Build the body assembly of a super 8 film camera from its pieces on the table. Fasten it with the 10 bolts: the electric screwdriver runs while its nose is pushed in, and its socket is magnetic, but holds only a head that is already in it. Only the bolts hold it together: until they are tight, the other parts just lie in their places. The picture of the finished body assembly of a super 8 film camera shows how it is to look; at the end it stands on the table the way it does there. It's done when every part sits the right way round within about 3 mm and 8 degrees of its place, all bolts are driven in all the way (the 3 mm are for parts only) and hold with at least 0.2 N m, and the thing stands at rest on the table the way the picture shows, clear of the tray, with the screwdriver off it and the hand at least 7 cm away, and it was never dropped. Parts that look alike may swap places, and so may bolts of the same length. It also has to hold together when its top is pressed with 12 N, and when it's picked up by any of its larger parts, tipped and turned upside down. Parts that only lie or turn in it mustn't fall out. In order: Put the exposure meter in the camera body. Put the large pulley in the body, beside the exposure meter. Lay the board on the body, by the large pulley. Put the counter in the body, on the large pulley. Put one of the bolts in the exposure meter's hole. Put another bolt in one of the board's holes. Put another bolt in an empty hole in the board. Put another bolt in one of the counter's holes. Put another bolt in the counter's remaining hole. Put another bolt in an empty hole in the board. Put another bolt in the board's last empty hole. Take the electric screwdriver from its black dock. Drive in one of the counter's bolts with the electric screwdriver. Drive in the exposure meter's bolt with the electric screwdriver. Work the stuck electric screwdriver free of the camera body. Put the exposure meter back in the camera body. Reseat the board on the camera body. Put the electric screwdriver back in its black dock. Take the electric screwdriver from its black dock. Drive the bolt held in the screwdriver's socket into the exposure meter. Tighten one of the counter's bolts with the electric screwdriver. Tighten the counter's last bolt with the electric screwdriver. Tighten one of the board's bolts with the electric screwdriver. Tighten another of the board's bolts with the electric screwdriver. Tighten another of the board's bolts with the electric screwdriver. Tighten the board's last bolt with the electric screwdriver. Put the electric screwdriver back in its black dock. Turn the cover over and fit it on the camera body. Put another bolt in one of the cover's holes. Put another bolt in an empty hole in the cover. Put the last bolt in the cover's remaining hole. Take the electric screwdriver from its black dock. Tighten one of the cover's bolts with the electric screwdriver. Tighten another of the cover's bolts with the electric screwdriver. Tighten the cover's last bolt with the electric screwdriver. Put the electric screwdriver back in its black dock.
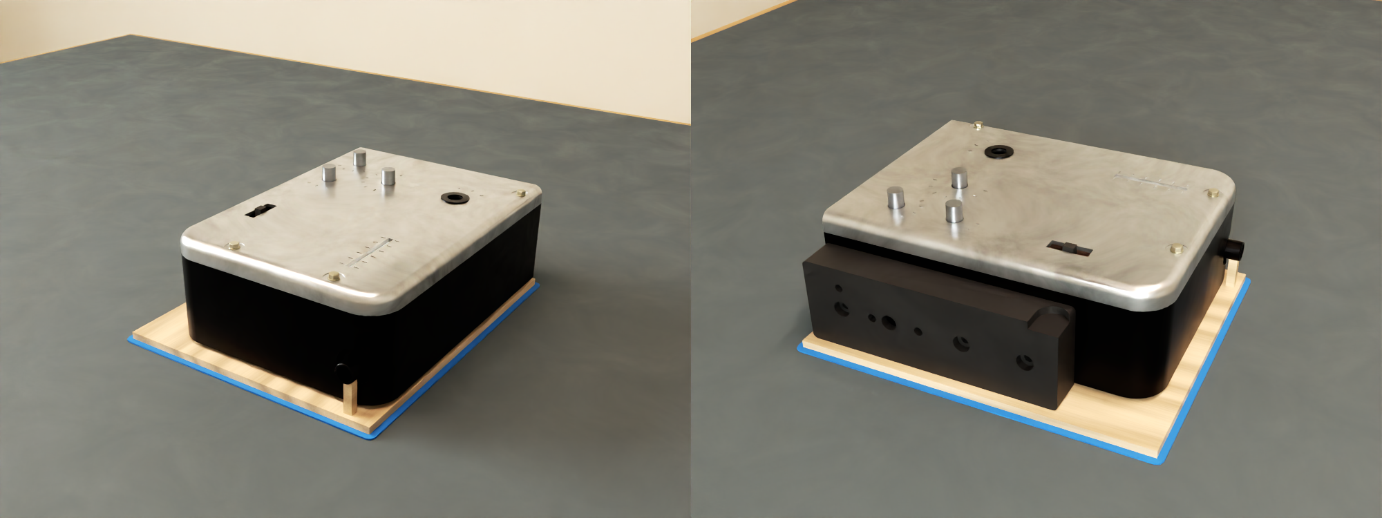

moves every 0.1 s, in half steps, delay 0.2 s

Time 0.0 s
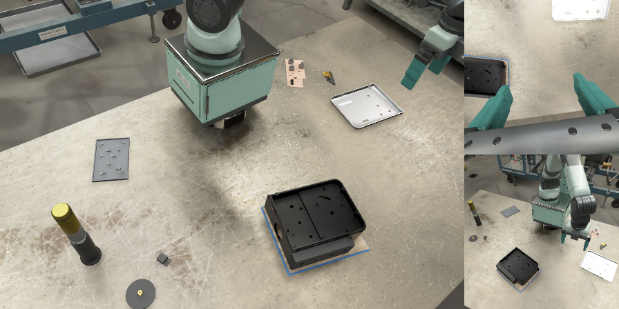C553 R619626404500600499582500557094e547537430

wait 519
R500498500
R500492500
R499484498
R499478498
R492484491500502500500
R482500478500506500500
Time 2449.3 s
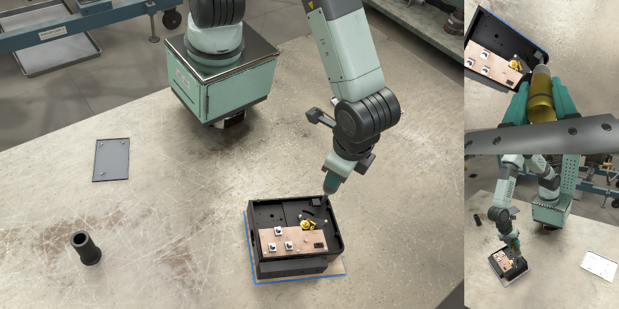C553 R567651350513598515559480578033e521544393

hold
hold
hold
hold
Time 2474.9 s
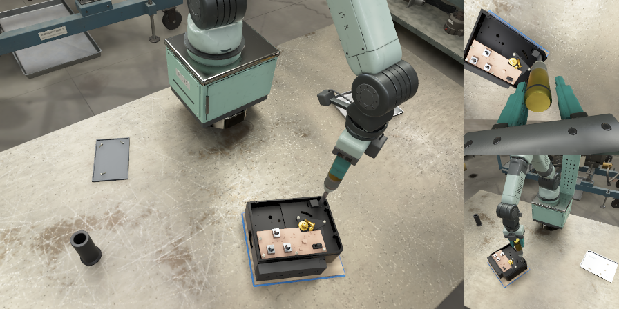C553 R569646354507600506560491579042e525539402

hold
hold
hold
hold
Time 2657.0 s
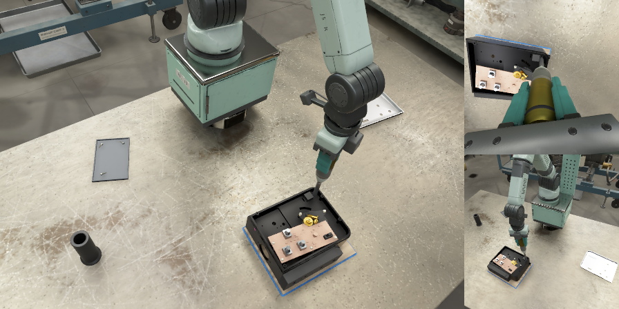C553 R565655361510599502564492577033e524537403

hold
hold
R496504498506500499500
R494500494508500497500
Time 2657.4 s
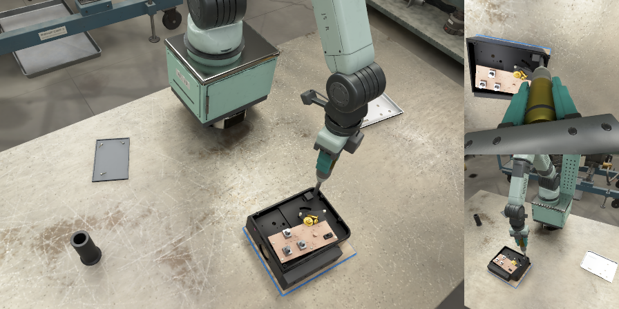C553 R565655361510600502564492577032e524537404

R493502493508500497500
R500500496506500501500
R502500496505500504500
R506500499504498507500
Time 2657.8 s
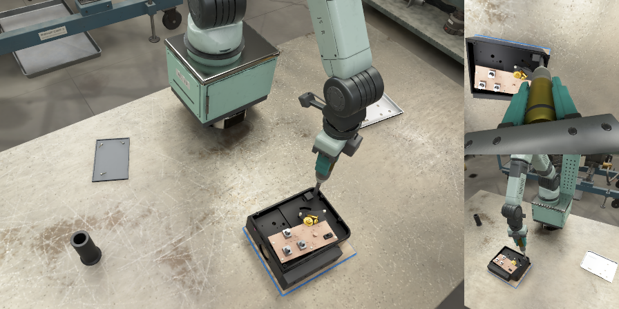C553 R564655360511599506563488576033e522538402

R505498497506500506500
R508498497504500507500
R502498496505502504500
hold
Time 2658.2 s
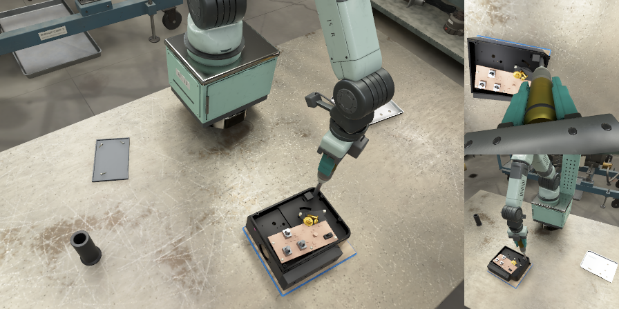C553 R566654360507600507564490576033e525539401

R498498497504500500500
R494500494505498497500
hold
R496498498
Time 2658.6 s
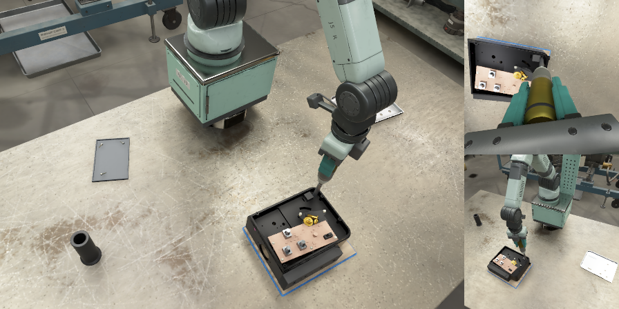C553 R566654359506599509564489576033e525540401

hold
hold
R502498499
hold
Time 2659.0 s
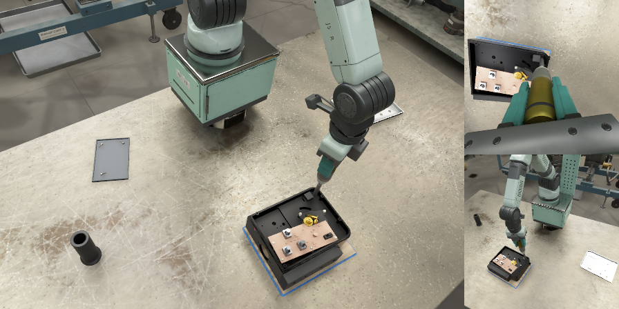C553 R565654359507599510564488576033e524540400

R500498500
hold
hold
hold
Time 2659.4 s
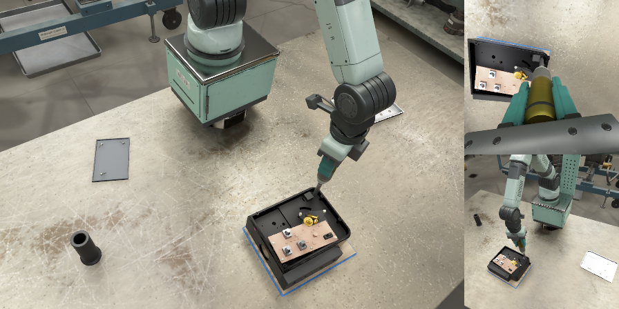C553 R565654359507599509564488576033e525540400

hold
hold
hold
hold
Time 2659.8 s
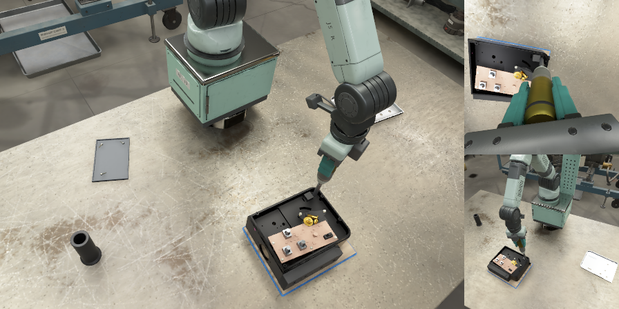C553 R565654359507599510564488576033e525540400

hold
hold
hold
hold
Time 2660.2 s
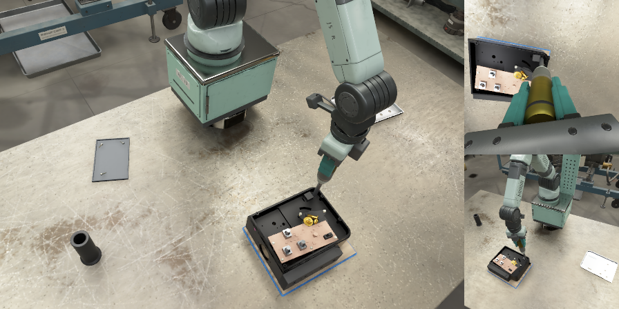C553 R565653359507599510564488576033e524540400

hold
hold
hold
hold
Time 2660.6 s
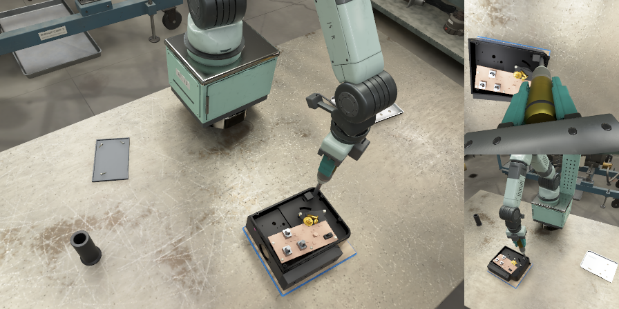C553 R565653359507599510563488576033e525540400

R499502498
R498500497503500498500
R500500496503500501500
R501500494506500501500
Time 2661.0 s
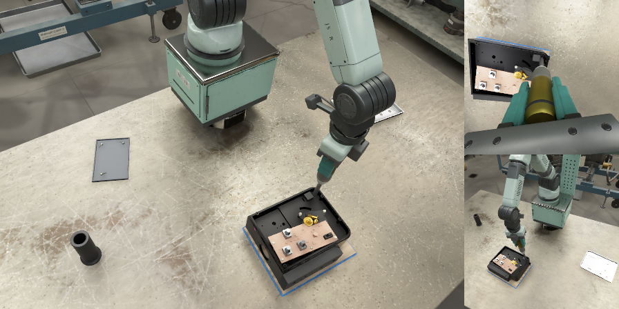C553 R565653358507599510564487576032e524540400

R506498499501500506500
R509500504500498507500
R512498504498498508500
R512498504496500509500
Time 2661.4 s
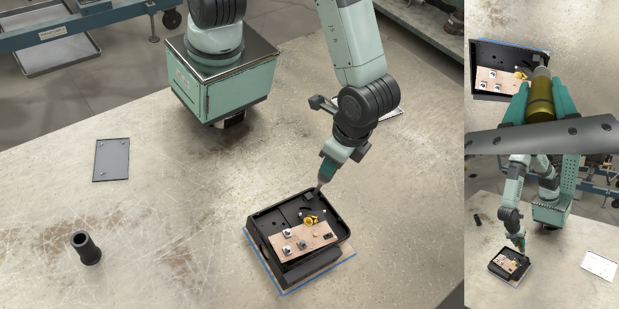C553 R566653358505599511564488576033e525541399

R512498504
R508498502499500506500
R502498496
R502498496503500501500
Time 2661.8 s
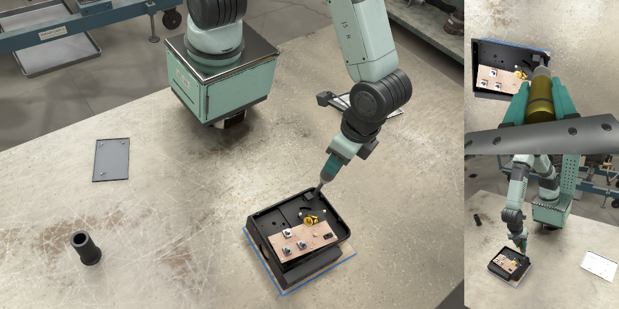C553 R568653359501600510564492576033e528541401

R500500493
R502498496501500502500
hold
hold
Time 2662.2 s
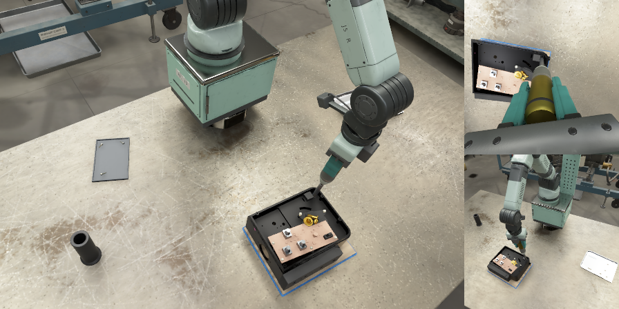C553 R568653358500599512564491576033e528542400

R503498501
hold
hold
hold
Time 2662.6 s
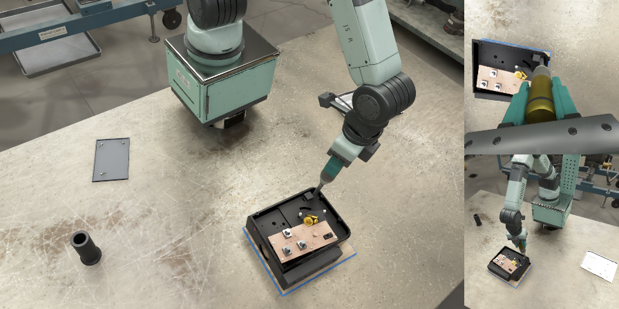C553 R568652358499599512564491576033e529542400

R503498501
hold
hold
hold
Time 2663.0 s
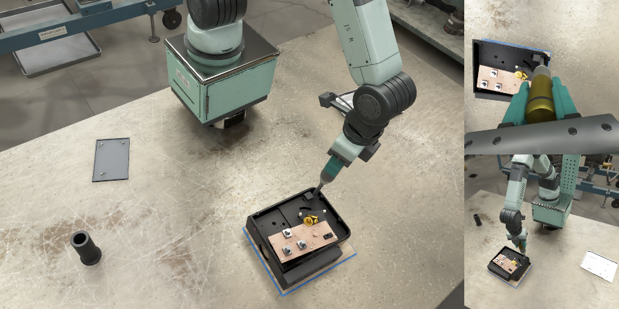C553 R568652358499599511564492576033e529542400

hold
hold
hold
hold
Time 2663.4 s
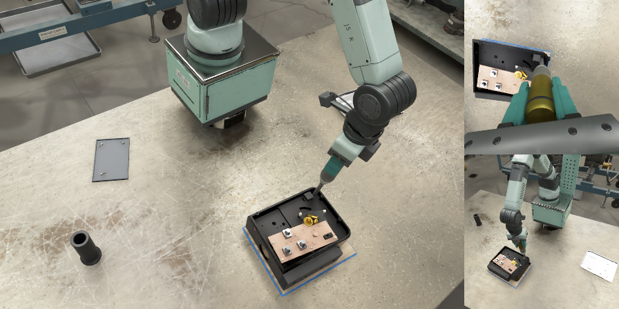C553 R568652358499599511564492576033e529542400

hold
hold
R504502502
R503500501
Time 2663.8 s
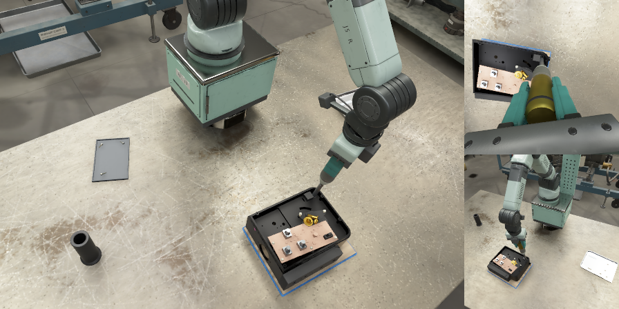C553 R568652358499599512564491576033e529542399

hold
hold
hold
R502500499500500500500
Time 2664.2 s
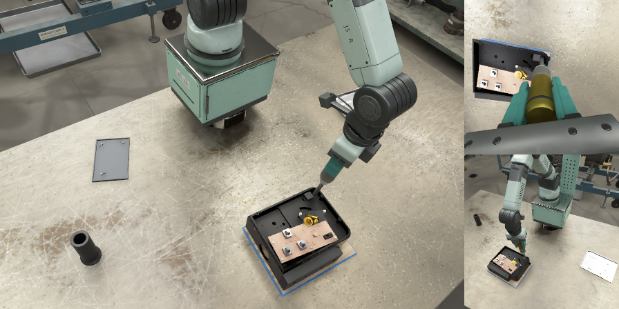C553 R568652358499599513565491576033e529542399

R501498494502500499500
R503498493
R505498497501500502500
R508498502497498502500
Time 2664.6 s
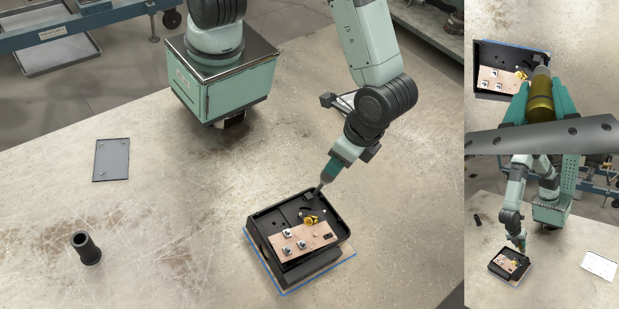C553 R568652357499599513565490576033e529542399

R509496506494498501500
R509496511490500504500
R509496511490500504500
R507498503497500502500
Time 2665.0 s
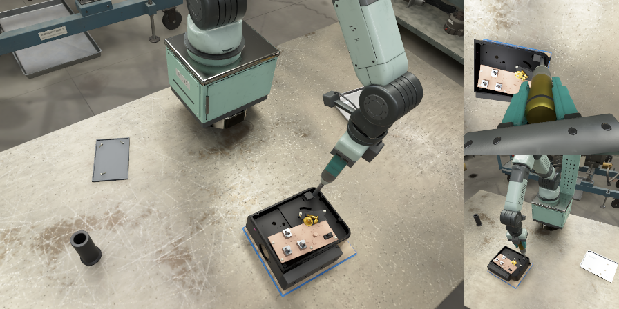C553 R569651359495599510564496577033e531541401

hold
R505498497498500501500
R506498494503500501500
hold
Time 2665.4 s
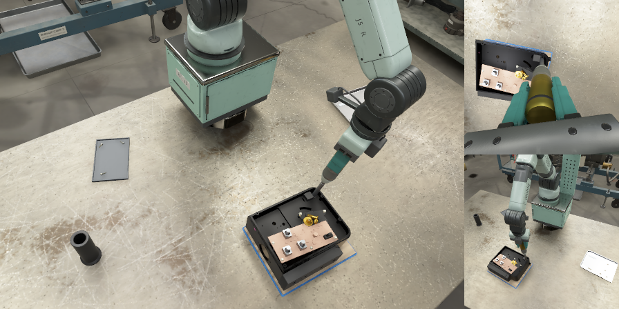C553 R570651359494599509564497576033e532541402

hold
hold
R502498499
hold
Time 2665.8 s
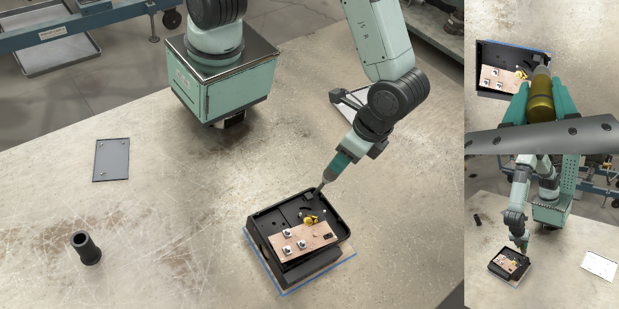C553 R570651359493599510565497576033e533543401

hold
hold
hold
R503496498
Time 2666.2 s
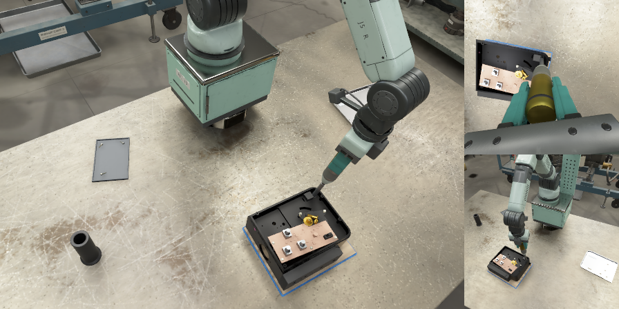C553 R570651359493599510565497576033e533542401

hold
R502500499
R503498501
hold
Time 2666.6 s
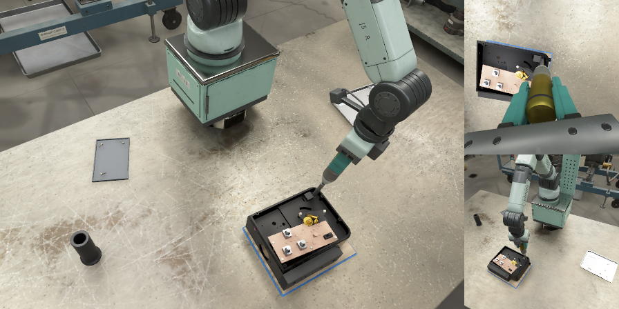C553 R570651359492599511565497576033e533543401

hold
R503502498
R503500498
hold
